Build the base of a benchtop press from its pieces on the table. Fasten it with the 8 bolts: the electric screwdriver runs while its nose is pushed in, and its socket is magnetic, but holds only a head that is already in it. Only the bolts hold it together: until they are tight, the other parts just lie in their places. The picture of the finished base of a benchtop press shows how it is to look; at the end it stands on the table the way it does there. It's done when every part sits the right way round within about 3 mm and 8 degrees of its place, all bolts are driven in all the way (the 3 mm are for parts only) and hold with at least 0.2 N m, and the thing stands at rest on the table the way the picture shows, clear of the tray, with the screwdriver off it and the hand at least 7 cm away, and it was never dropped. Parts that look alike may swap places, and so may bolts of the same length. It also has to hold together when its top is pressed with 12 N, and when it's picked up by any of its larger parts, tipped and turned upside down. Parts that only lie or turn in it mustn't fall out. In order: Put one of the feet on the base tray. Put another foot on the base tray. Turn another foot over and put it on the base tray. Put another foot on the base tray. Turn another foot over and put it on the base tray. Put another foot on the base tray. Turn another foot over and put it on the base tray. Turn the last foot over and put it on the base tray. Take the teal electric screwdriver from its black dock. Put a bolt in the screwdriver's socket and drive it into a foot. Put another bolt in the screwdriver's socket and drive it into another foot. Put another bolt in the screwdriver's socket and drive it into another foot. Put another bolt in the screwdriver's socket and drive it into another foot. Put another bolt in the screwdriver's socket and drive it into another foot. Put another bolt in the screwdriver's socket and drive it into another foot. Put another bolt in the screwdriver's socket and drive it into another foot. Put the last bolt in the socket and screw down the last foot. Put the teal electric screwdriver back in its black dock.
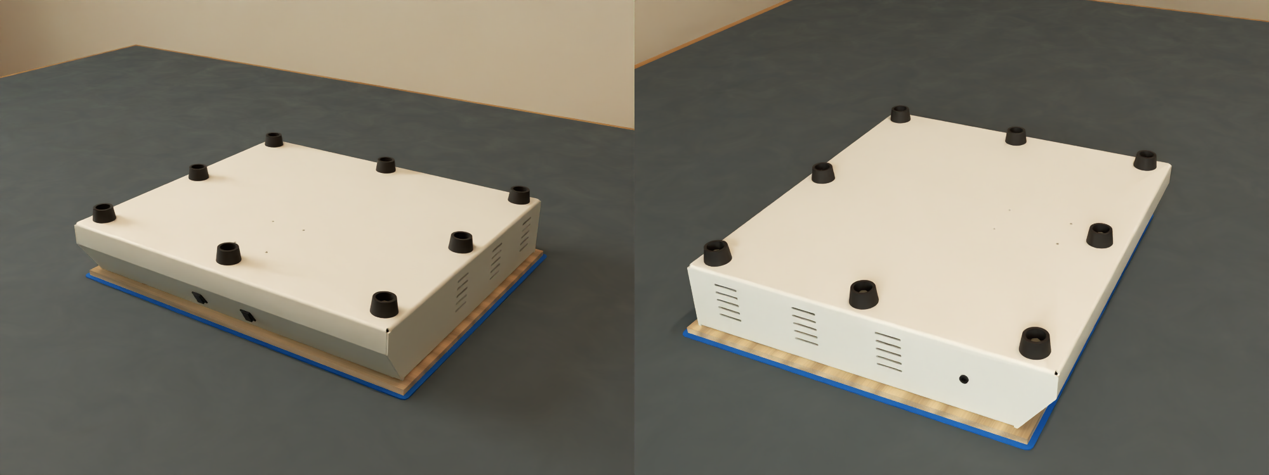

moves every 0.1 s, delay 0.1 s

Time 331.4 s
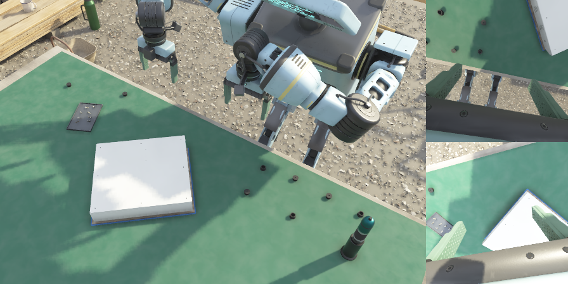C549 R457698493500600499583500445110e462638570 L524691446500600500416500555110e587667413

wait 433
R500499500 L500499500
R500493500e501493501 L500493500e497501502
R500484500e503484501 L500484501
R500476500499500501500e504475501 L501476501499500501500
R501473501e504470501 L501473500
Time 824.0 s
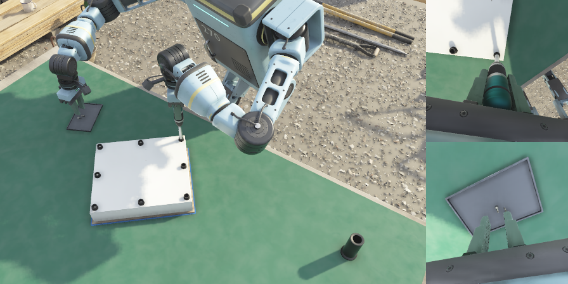C549 R371757510499600500468500405024e397687582 L473717467500600501497499600031e527686418

R501502499498500501500
R503505498495500502493
R506508498493500502500
R507508497492500502500
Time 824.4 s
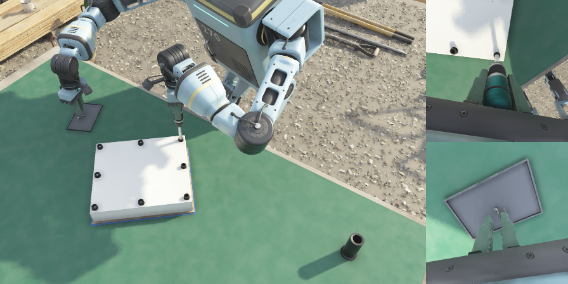C549 R372758510498600496468495406013e397688585 L472717467499600501498499600031e527686418

R505508498493500502500
R503507498496500501500
R501507499498501501500e500500502
R500507499
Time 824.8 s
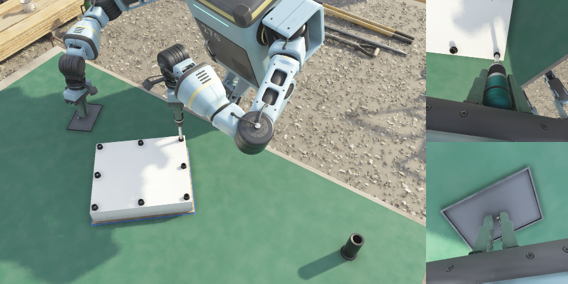C549 R374761509495599487468486406013e398689588 L473717467500600500497500600031e527686418

R499505500
R500503500
hold
R500501500500499500487
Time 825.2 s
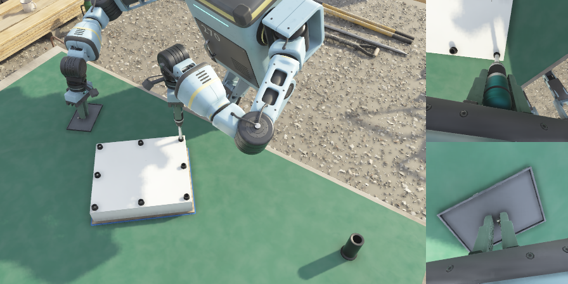C549 R374763509495599487467486407013e398690588 L473717467500600501497499600031e527686418

hold
hold
hold
hold
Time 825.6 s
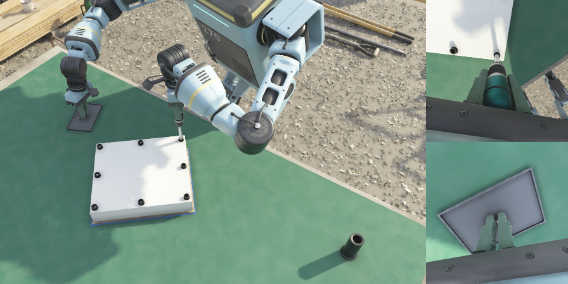C549 R374763509495599487468486406006e398690589 L472717467499600500497500600031e527686418

hold
R500500500
R501500502
R501500503
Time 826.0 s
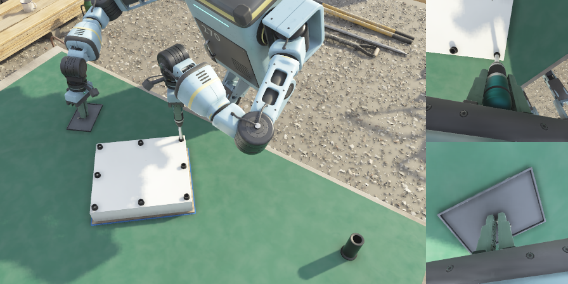C549 R374763509495599487468486406006e398690589 L473717467500600500497500600031e527686418

R501500504
R501500503500500500515
R500500502500500500506
hold
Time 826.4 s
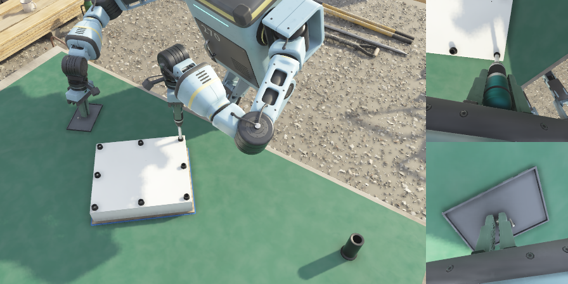C549 R375763511494599487468485406021e398689590 L472717467499600501497499600031e528687418

R500501500
R499501500502500499500 L500505500
R495501501505500498500
R491502502507501497500
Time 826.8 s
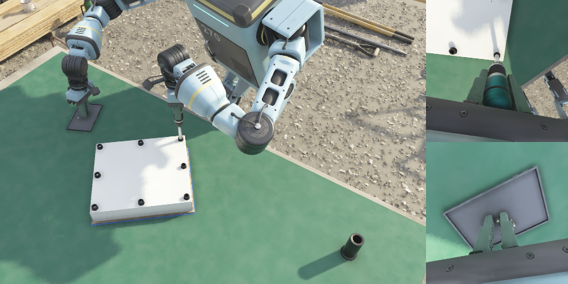C549 R374763511496599489468488406012e398689589 L472717467499600501497499600031e528687418

R491502503509500497500 L500505500
R492501503508500498500
R495501501504500499500
L500505500
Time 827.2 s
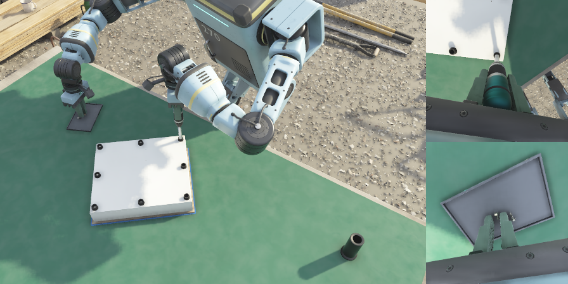C549 R371763512499600500467499406012e398689583 L472717467499600501497499600031e528687418

R500500500
R500500500500500500495
L500505500
hold
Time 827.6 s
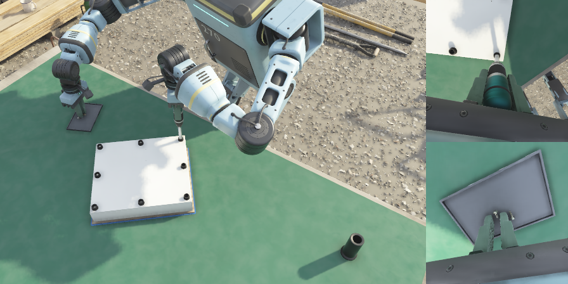C549 R371763512499600500467500406004e398689583 L472717467499600501497499600031e528687418

hold
L500505500
R502500499
R503501499 L500505500
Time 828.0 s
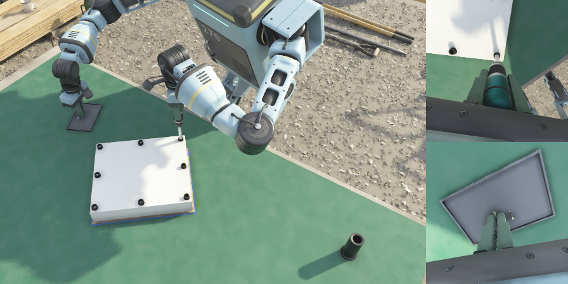C549 R371763512499600500467499406004e398689583 L472718467499600501497499600031e528687418

R503501499
R503501499 L500505500
hold
L500505500
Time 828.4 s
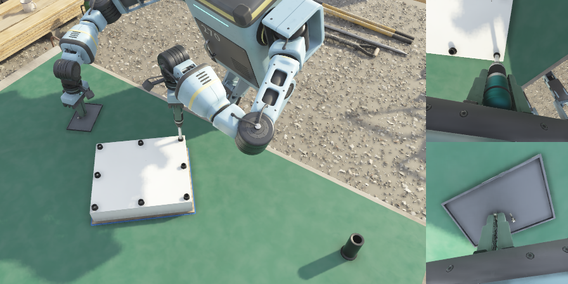C549 R372763512499600500467499406004e398689583 L472718467499600501497499600031e528687418

R500500499501500500495
L500505500
R500500499500500500500
L500505500
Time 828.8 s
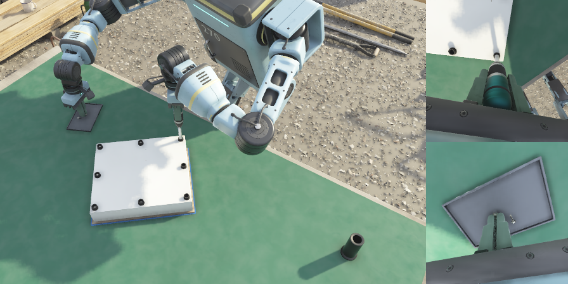C549 R372763512499600501467500406002e398689582 L472718467499600501497499600031e528687418

hold
L500505500
hold
L500505500
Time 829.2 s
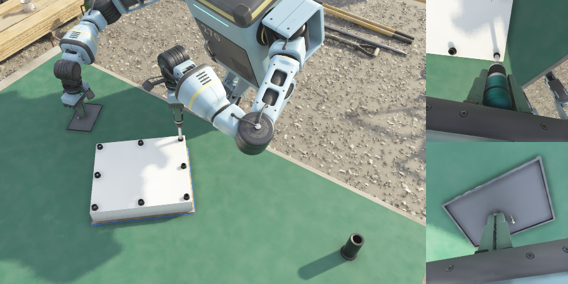C549 R372763512499600500467500406002e398689582 L472718467499600501497499600031e528687418

R499501500
hold
hold
hold
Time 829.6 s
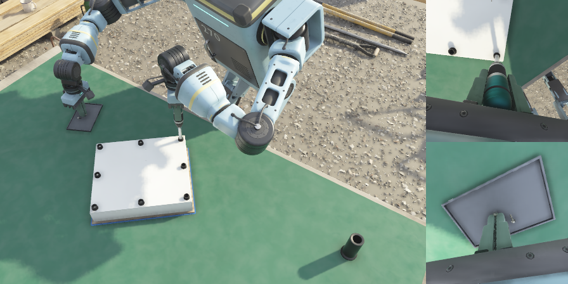C549 R372763512499600500467500406002e398689582 L472718467499600501497499600031e528687418

hold
hold
hold
hold
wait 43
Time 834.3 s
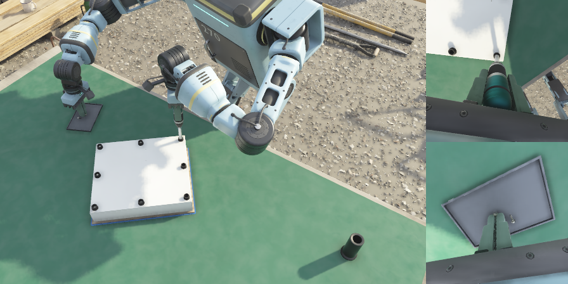C549 R372763512499600500467500406002e398689582 L472718467499600501498499600031e528687418

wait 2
R500500500
R502495499 L500501500
R506487497 L501494500e500488496
R516480492497501495500 L500488501e499477493
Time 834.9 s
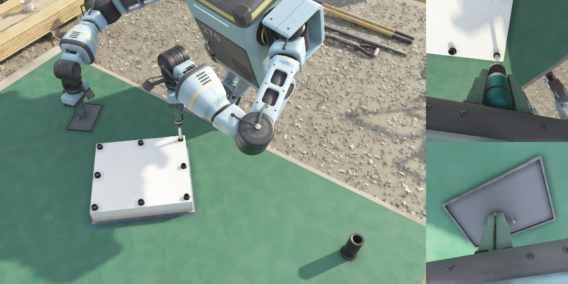C549 R373762512499600500467500406002e397688583 L472717467499600501497499600031e528685417

R530477488493504489500 L499483501e497472494
R541476484488507482500 L491476505500499500500e489466497
R548478482484509475500 L481472509500497500500e480460502
R552479479481510472500 L470470514500494500500e472454509
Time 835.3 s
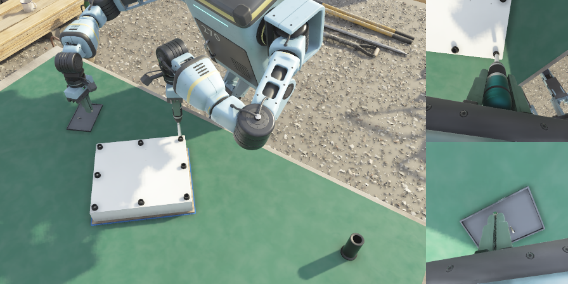C549 R387752506518598487460495409002e397689588 L470710468499600501496499600031e523671416

R553479477480510471500 L463470518500490500500e467454516
R553479476480510471500 L458472520500487501500
R552480477481510471500 L455474520500486501500e462477527
R551477476480510471500e512524516 L457476518500487501500
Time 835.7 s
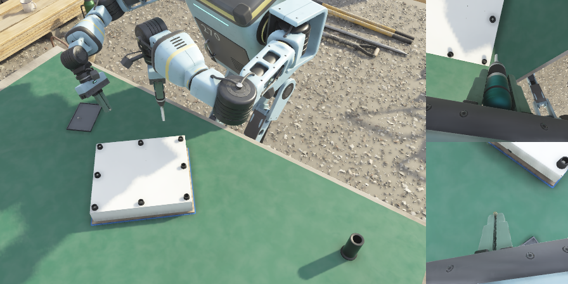C549 R406744498547579460446490417002e400694594 L456699475499600501483499599031e512658422

R551476477480510471500 L463478517500489500500
R547476478482510473500 L472483513500491500500
R542479480484509476500 L481489508500493501500
R533483485487507481500 L489494504
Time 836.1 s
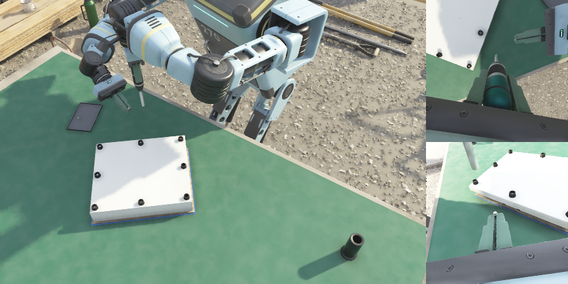C549 R430733487565537433430495429002e408708599 L439689483499600501466499594031e498651435

R523489489490506486500
R513494494494503492500
R505498498498501496500
hold
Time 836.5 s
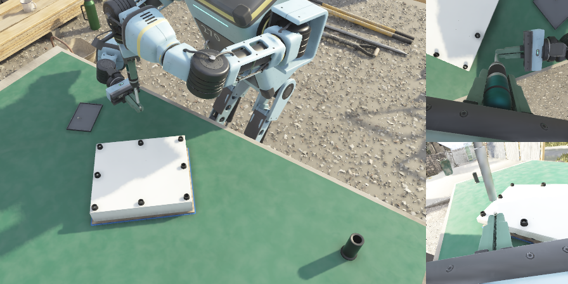C549 R438729483565517426425499434002e413714600 L437689483498600501464499593031e497651436

R500501500500500500500
hold
hold
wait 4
L501501500
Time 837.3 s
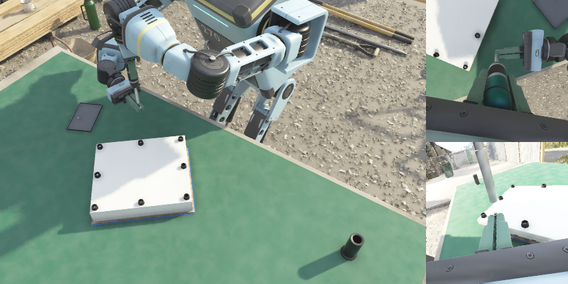C549 R438729483565516426425500434002e413714600 L437689483498600501464499593031e497651436

L502506500
L503510500
L502511500
L501508500
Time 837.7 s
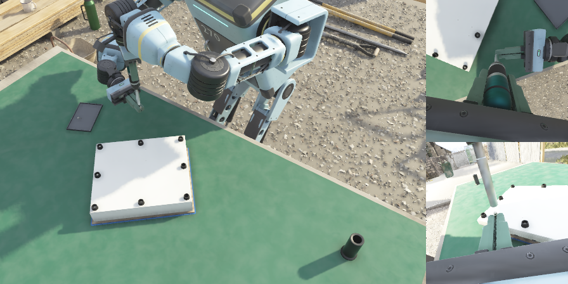C549 R438729483565516426425500434002e413714600 L438691483498600501464499593031e497652435

L501504500
hold
hold
hold
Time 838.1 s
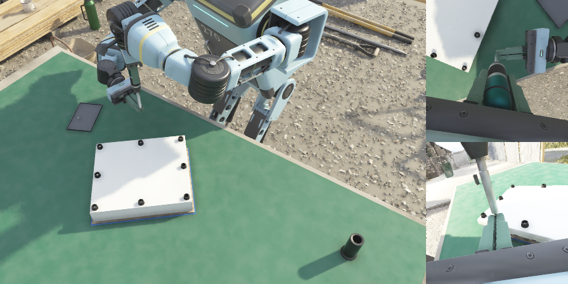C549 R438729483565516426425500434002e413714600 L438694483498600501464499593031e498654435

hold
L499499500
L499500499
L499500500
L501501501
hold
R500499500 L501500502
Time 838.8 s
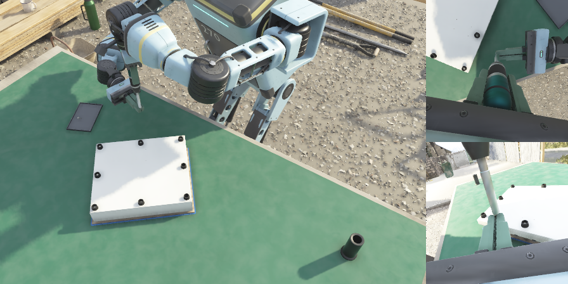C549 R438729483565516426425500434002e413714600 L438694483498600501464499593031e498654435

L500500501
L500500500
L501501498
hold
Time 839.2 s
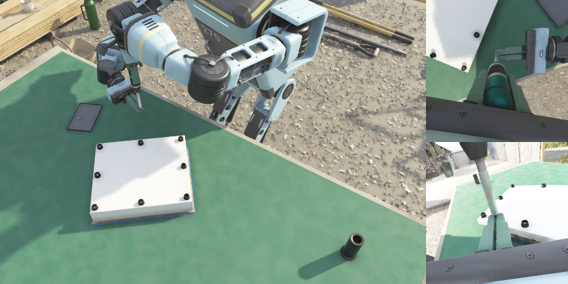C549 R438729483565517426425500434002e413714600 L438694483498600501464499593031e498654434

L501500499
L499499501
hold
hold
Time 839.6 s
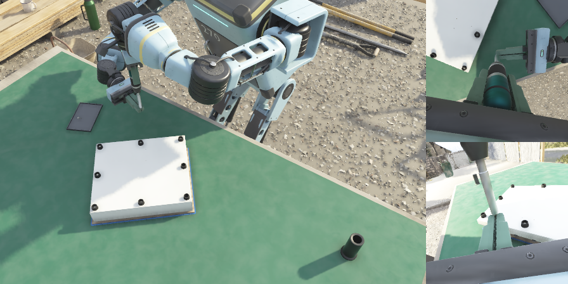C549 R438729483565516426425500434002e413714600 L438694483499600501464499593031e498654435

R500500500
L500500500
hold
Le495525503
hold
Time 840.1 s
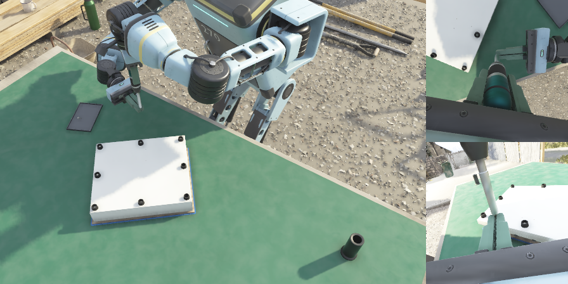C549 R438729483565516426425500434002e413714600 L438694483498600501464499593031e497658435

L500502500
L499503500e501497499
L500508500
L500507500e502495498
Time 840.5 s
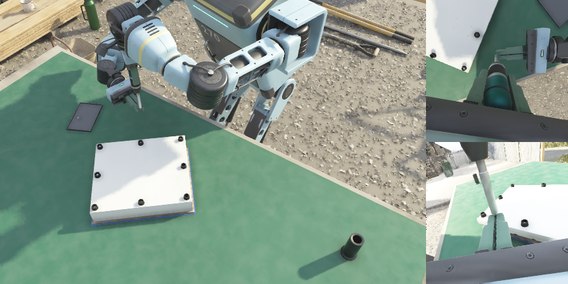C549 R438729483565517426425500434002e413714600 L438695483499600501464499593031e497660435

L500506500
hold
hold
hold
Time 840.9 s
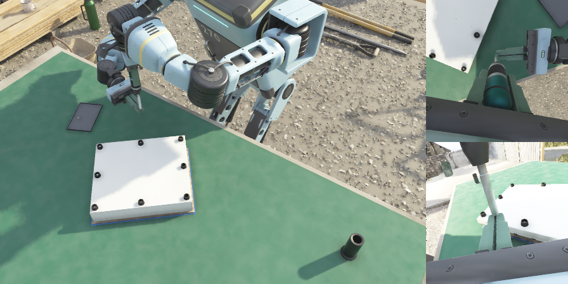C549 R438729483565517426425500434002e413714600 L438696483499600501464499593031e497658435

L499502500500500500500e501497500
L499499500
L499496501e501491500
hold
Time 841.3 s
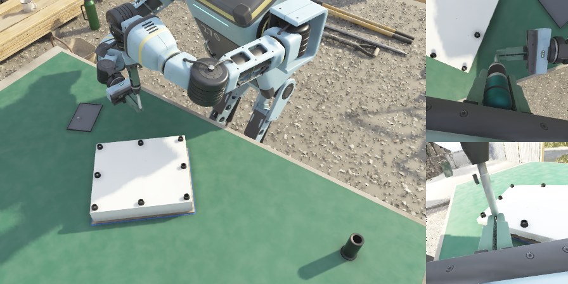C549 R438729483565516426425500434002e413714600 L438695483499600500464500593031e497656435

hold
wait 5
L500500500
hold
hold
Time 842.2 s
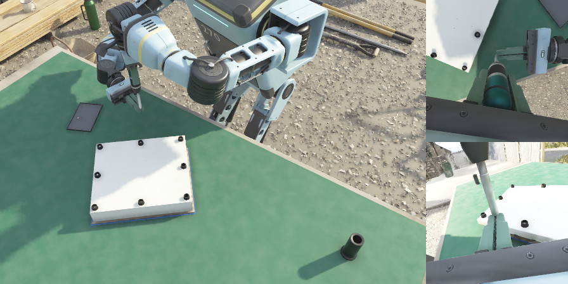C549 R438729483565516426425500434002e413714600 L438695483499600500464499593031e497655435

hold
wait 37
R500500500500500500514
hold
hold
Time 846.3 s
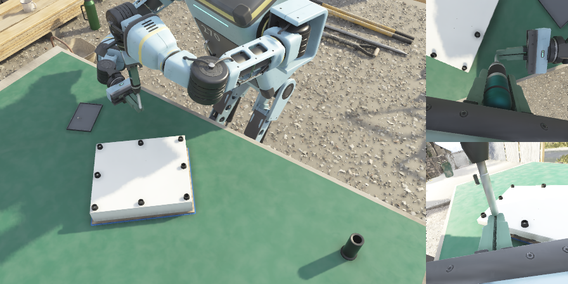C549 R438729483565516426425500434015e413714600 L438695483499600501464499593031e497656435

hold
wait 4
R496500503 L501496498
R489499508 L504491495e505491496
R482501512498499504500 L511491487500501500500e514484488
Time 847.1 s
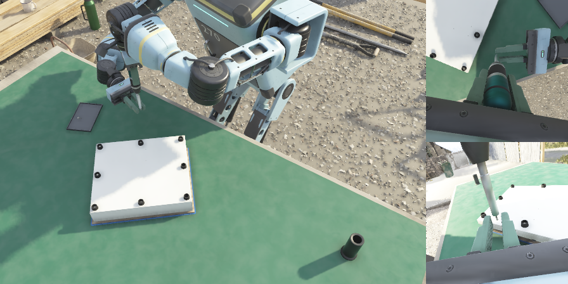C549 R437729484565516426425500434016e413713601 L438694483499600501464499593031e498654434

R479504513494496510500 L519498477500503500500
R479508512490493518504 L526505468500506500500e530501473
R482508508487490525500 L529509464500508500500
R482508506485489530500 L531511463500509500500
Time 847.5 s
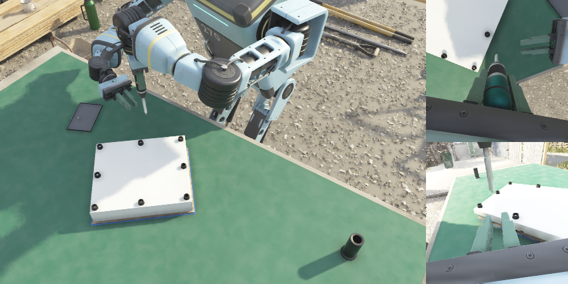C549 R428731489566521428432479430020e412712602 L447694472498600501470499595031e510653424

R483509506484488531500 L530513464500509499500
R483509506484487531500e493493495 L530513464500509499500
R483509505485485530500 L531512464500508500500e542507480
R483509505486484530500 L532512463500508500500
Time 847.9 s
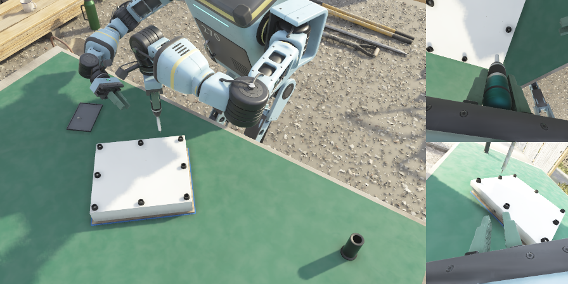C549 R421734491566536434464437431020e409710600 L460700457498600501483499599031e528658414

R484509504486483529503 L530512464499509500500
R482509504485483529500 L526512469499508499500
R482509505485482529496 L521512475500506499500
R482509506487481528497 L516512481500504500500
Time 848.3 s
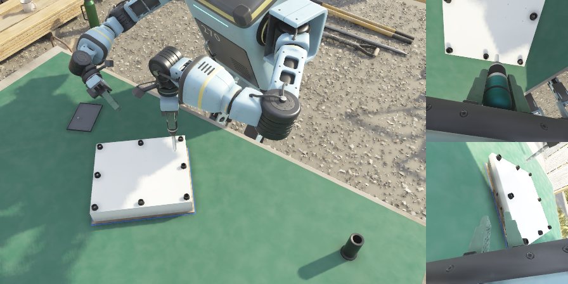C549 R413738493563550441513418444022e408708597 L472705442499600501495499600031e543662409

R482509506488479527500 L510511488500503500500
R482510505489477527500 L506511493
R481510505489477527500 L502512496
R481510506489477526500e494490494 L501509498
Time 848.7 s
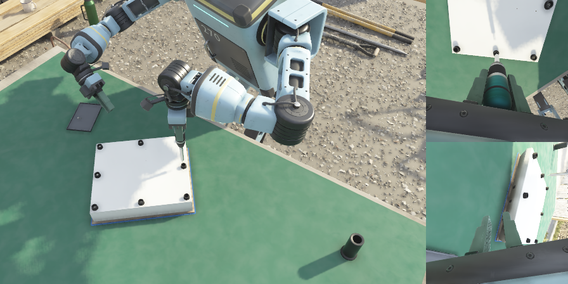C549 R406742495557565450559425470020e406705593 L476711437499600501498499600031e548665408

R481509506490475525500 L500504500
R481508506492473525504
R482509506493473524500
R481508506494472523500
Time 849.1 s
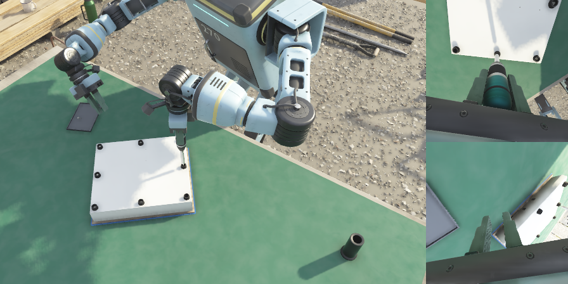C549 R398746498547578460587452508024e403702590 L476713437499600501498499600031e548665408

R481508507495471522500
R482509507496471521500
R481508507497470520500
R481508507499469520500
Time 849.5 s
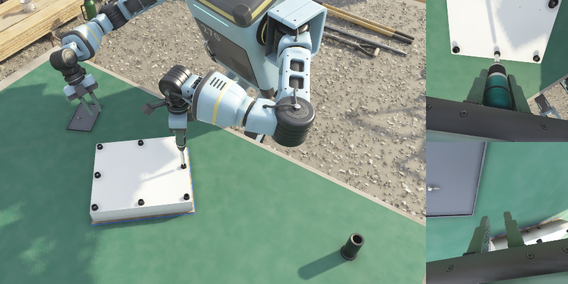C549 R390750501535589471586482548024e402699587 L476713437499600501498499600031e548665408

R480507506500468520503
R480508506501468518500
R480508507503467516497
R482508507505468514500e496490488
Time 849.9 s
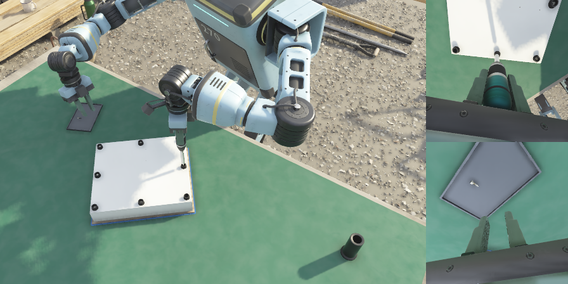C549 R381753504520597485556501583027e400696582 L476713437499600501498499600031e548665408

R484507506506471512500
R486505504505476510500
R490503503503482507500
R493502502502489505500
